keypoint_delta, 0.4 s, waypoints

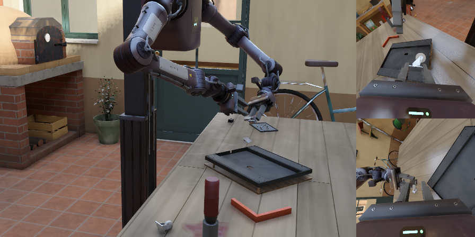R 262 383 1581, 71 51 49, -7 75 -66, 30. L 320 445 1677, -43 56 -71, -60 41 69, 33. Base. Camera 1367, 0 26 97, 100 -1 0

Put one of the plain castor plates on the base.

R516511511500501500500501500 L524500470520449450487473498 B500500500
